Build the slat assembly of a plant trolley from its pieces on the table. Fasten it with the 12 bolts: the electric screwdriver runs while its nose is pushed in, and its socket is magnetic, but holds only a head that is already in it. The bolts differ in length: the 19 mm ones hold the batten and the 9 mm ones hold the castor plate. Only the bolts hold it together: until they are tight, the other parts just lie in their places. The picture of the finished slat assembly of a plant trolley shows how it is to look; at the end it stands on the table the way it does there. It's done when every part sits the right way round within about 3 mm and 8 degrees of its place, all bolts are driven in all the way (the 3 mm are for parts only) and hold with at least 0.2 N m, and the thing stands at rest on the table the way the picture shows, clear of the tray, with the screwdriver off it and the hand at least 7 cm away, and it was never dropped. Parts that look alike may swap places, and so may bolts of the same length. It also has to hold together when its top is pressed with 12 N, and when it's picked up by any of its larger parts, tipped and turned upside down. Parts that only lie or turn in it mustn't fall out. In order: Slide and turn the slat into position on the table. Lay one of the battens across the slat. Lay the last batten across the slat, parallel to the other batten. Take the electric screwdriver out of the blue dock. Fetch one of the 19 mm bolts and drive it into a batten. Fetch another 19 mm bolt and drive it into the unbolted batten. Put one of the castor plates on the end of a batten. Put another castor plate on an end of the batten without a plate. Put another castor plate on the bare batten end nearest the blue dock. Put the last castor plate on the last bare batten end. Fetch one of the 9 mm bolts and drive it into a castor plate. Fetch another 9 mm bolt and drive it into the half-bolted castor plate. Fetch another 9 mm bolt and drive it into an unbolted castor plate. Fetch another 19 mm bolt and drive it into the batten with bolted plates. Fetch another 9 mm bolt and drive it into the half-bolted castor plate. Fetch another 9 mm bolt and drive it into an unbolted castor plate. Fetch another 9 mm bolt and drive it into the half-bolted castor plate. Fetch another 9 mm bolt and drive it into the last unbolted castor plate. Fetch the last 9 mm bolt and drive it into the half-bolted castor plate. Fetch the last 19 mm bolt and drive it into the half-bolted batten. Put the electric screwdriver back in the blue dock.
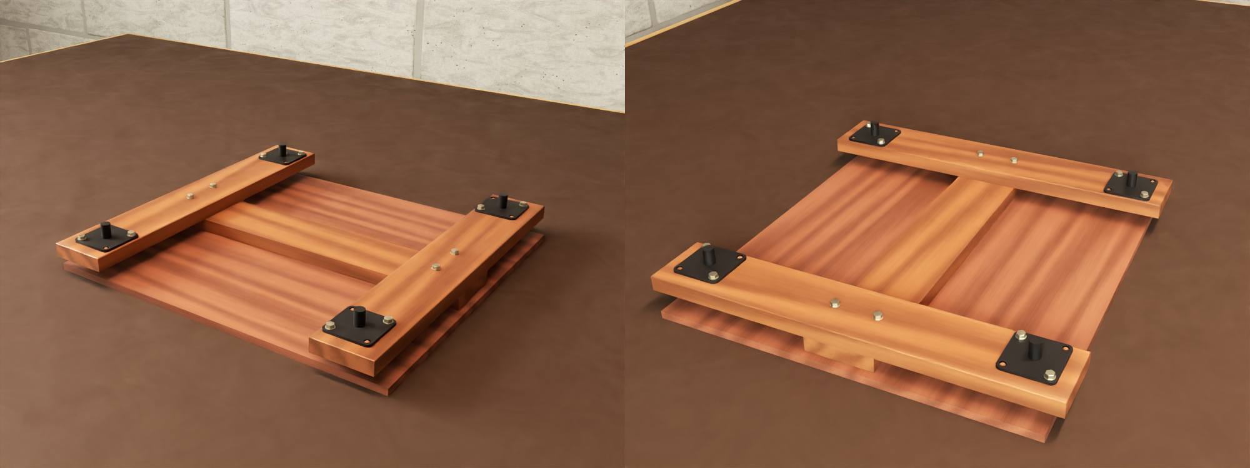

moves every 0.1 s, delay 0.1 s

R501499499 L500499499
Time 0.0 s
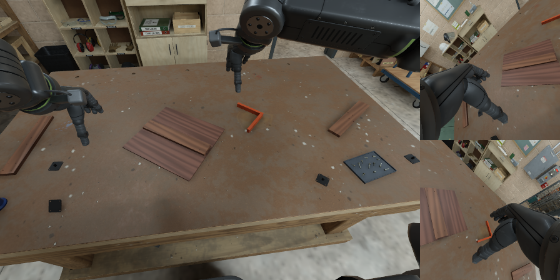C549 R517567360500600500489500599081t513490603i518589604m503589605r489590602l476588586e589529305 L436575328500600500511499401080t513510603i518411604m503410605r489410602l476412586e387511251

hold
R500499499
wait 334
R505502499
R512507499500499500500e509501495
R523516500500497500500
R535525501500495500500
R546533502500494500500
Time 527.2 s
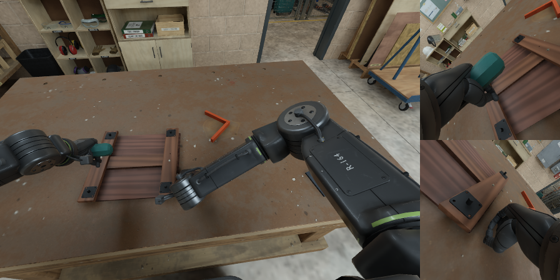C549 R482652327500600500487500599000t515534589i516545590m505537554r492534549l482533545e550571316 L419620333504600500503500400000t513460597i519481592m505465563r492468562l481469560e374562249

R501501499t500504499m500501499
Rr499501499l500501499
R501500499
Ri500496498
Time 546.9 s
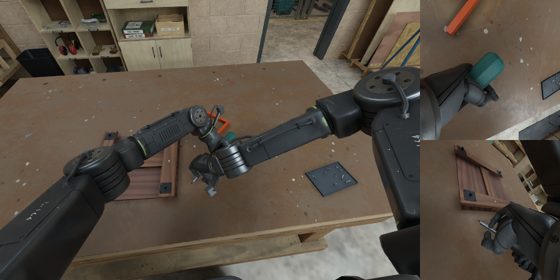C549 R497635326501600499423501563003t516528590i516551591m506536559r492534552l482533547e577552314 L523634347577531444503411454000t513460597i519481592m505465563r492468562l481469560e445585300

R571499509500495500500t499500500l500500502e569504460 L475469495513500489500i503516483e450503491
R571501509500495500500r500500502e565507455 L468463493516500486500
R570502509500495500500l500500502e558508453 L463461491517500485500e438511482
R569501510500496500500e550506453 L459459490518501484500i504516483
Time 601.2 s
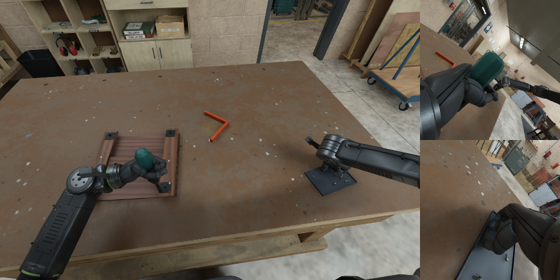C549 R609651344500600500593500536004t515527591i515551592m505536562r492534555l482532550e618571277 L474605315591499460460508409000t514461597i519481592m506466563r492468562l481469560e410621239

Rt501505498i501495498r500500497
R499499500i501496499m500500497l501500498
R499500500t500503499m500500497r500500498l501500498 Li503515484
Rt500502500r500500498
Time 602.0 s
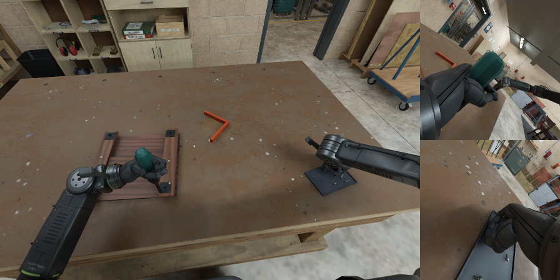C549 R609652344499600500593501536000t515533589i516545590m505536555r492533551l483533545e618571277 L474605315591499460460508409000t514461597i518480593m506466563r492468562l481469560e410621239

Rt500504499r500501498
R499500499i501496499
Rm500501499l500501499
Rr500501499
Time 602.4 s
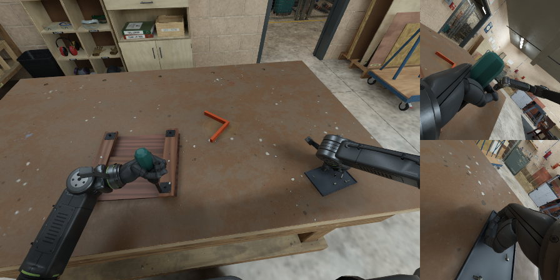C549 R609652344499600500593501536000t515534589i516545591m505537553r492534548l482534544e618571277 L474605315591499460460508409000t514461597i519480592m506466563r492468562l481469560e410621239

Rt500504498i500496498 Li503516483
Rl500501500
Rr499501499
Ri501496498
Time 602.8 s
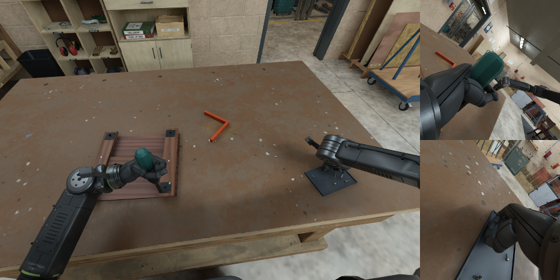C549 R609651344500600500593500536000t515534590i516545591m505538553r492535547l482535543e618571277 L474605315591499460460508409000t514461597i519481592m506466563r492468562l481469560e410621239

hold
Rr500501500
hold
hold
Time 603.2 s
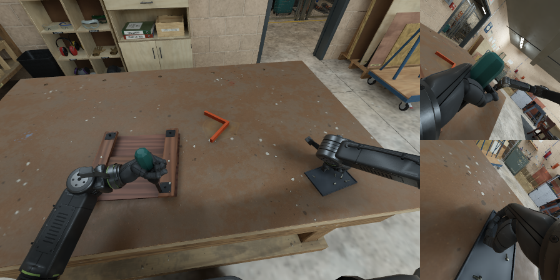C549 R609651344500600500593500536000t515534590i516545591m505538553r491536547l482535543e618571277 L474605315591499460460508409000t514461597i519481592m506466563r492468562l481469560e410621239

hold
Re499529484 Li503515484
R499499500
R501498498t501503499i500497499
R502496498m500500501
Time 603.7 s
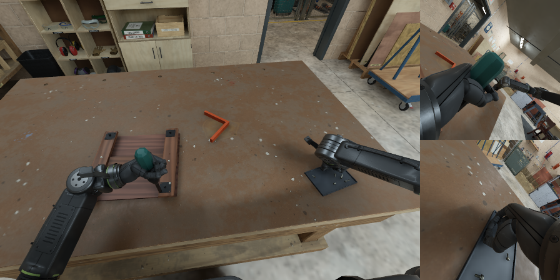C549 R608651345499600500593501536000t515534590i516545591m505538553r492536547l482535543e618575275 L474604315591499460460508409000t514461597i519481592m506466563r492468562l481469560e410621239

R501493498i500498499r500500501l500499501
R500490499m500499502r500499501 Lt507485493
R499488499t500502499e503491501
R499487500r500499501e503487503 Li503515485
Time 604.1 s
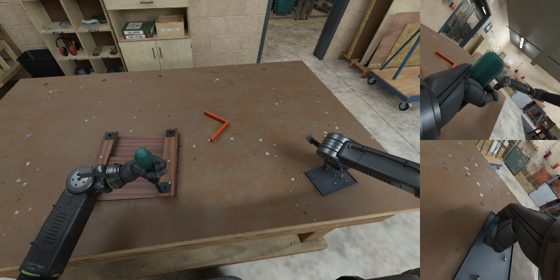C549 R609649344499600500593501536000t515534590i516545591m505537554r492536548l482535544e618577272 L474604315591499460460508409000t514461597i519481591m506466563r492468562l481469560e410621239

R498485500m500500501r500500501l501500501e503483504
R499486499m500500501
R499490499r500500501 Lt507486494i504517482
Rm500500501
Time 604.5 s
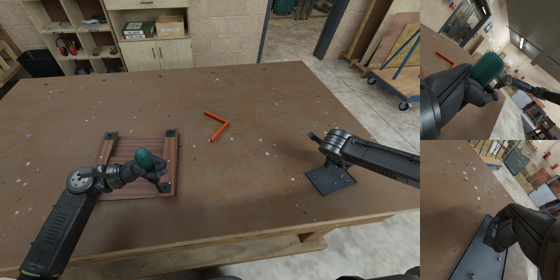C549 R609646344500600500593500536000t515534590i516545591m505537555r492535549l482534545e619573273 L474605315591499460460508409000t514461597i518480593m506466563r492468562l481469560e410621239

hold
hold
hold
Li503516483
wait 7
Li503515484
hold
hold
hold
hold
hold
hold
Li503515485
Lt507485493
hold
Li504517482
Lt507486494
hold
hold
hold
Li503516483
hold
hold
hold
hold
hold
hold
R499498499 L499503500498500499500
R494495497500498500500e502492501 L502499503496500501500i503515484
R487491494500495500500 L505495506493500503500t507485493
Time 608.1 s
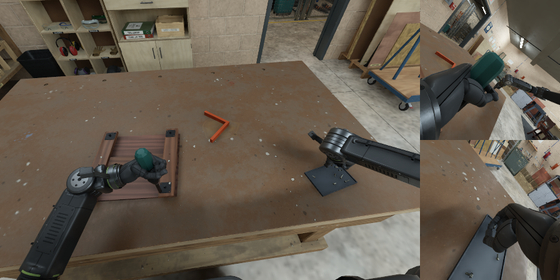C549 R609645344499600500593501536000t515534590i516545591m505537556r492535550l482534545e619572273 L474605315591499460460508409000t514461597i519481592m506466563r492468562l481469560e410621239

R475491488500490500500e504486500 L510496512489500507500
R465493483500486500500 L515500516486500511500
R458495479500482500500e502490500 L518505520484500514500
R455496478500481500500 L520507522482499516500
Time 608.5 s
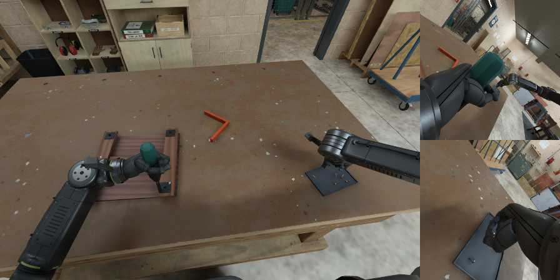C549 R603642341500600500590500544000t515534590i516545591m505537556r492535550l482534545e621568272 L477603318591501459459497409000t513461597i519481592m506466563r492468562l481469560e408618243

R454497479500480500500e499493504 L520509523481499517500t507486494
R454498480500480501500 L521510523481499518500i503515485
R455497481500480501500e497495508 L521508522481499518500
R455497481500480501500 L522504521481498519500
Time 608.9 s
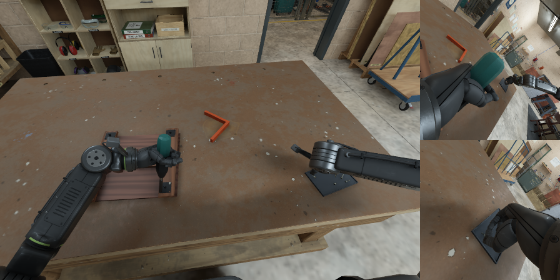C549 R589641335500600500579499562000t515534590i516545591m505537556r492535550l482534545e621566273 L483607325590509458461473412000t513461597i519481592m506466563r492468562l481469560e406614254

R457497481500480500500e495497511 L527503521481498519500i503517482
R458499481500479500500 L533505523482498519500
R459499482499479500500 L540510524482499519500
R459499484499479501500e493502513 L544515525482499519500i504517482e532479552
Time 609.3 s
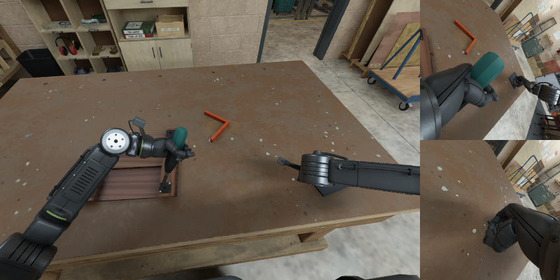C549 R575641330500600501563499577000t515534590i516545591m505537556r492535550l482534545e620566275 L491610332588516456469448420000t513461597i518480593m506466563r492468562l481469560e409609268

R460499484499480501500 L545521524482499519500e534475551
R460500485500480501500 L545527523482499519500e537471550
R462500486500480500500 L544532522482499519500e542469547
R463500487500480500500 L542535520482499519500e547465544
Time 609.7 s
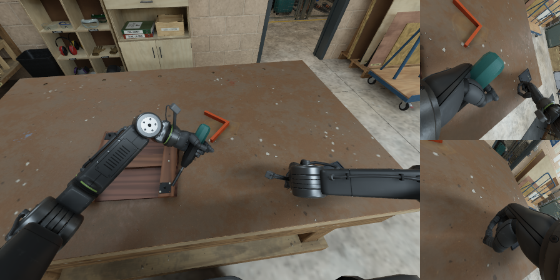C549 R562641325500600500545500589000t515534590i516545591m505537556r492535550l482534545e617567279 L505616339584523451481428433000t513461597i519480592m506466563r492468562l481469560e420602283

R465499488500480500500 L539536518483499519500e551464540
R465499488500480500500 L535534516485499518500i503516483e555465533
R465498488500480500500 L527528512489498515500e551472524
R464498488500480500500 L519519509492498511500
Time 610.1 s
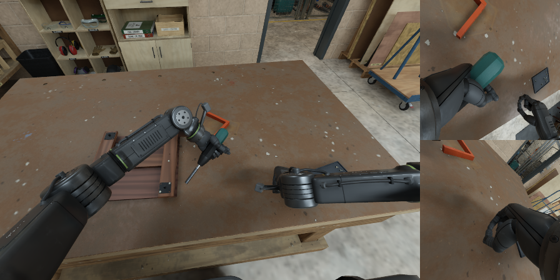C549 R551641321500600500524500597000t515534590i516545591m505537556r492535550l482534545e614569283 L518628345579528446495414449000t513461597i519481592m506466563r492468562l481469560e435592295

R464498489500479501500 L510511505
R465499491500479501500
R467499493500480501500
R467499494500480500500
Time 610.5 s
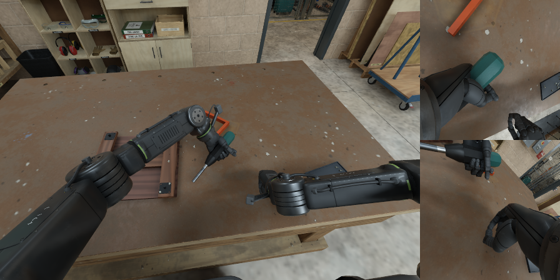C549 R540641318500600500502500600000t515534590i516545591m505537556r492535550l482534545e610571287 L523634347578531445504410456000t513461597i519481592m506466563r492468562l481469560e445588299

R468499495500480500500
R468500495500480500500
R470500496500480501500e486499515 L500498498
R471500496500480501500 L500498498500500501500i503515484e502496503
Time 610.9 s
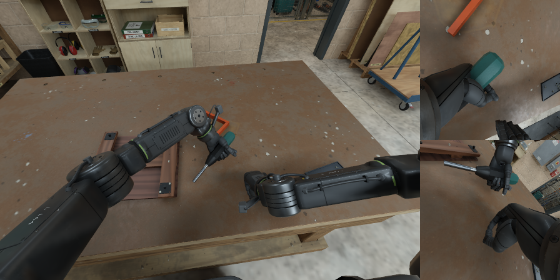C549 R530641317500600500480500598000t515534590i516545591m505537556r492535550l482534545e606572292 L523634347578531445504411455000t513461597i519481591m506466563r492468562l481469560e446588299

R471500497500480501500
R472501497500480500500 L499498499
R472501498500480500500
R473501499500479500500
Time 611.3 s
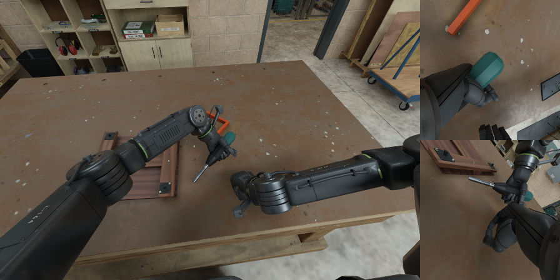C549 R521641316500600499460500591000t515534590i516545591m505537556r492535550l482534545e602571297 L523634347578531445504410456000t513461597i519481592m506466563r492468562l481469560e446587299

R474501500500479500500
R475501501500480500500
R476502503500480500500
R477502503500481501500 Li503515485
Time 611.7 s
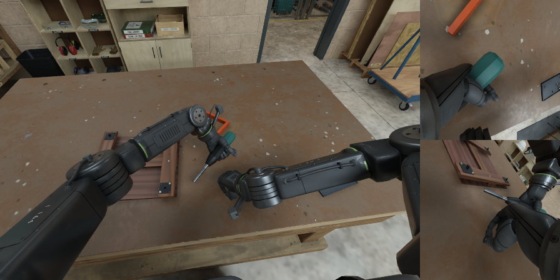C549 R513642317500600499440501580000t515534590i516545591m505537556r492535550l482534545e597570301 L523634347578531445504410456000t513461597i519481591m506466563r492468562l481469560e446587299

R480501503500484501500
R485500502500488500500
R491500500500493500500 Li504517482
hold
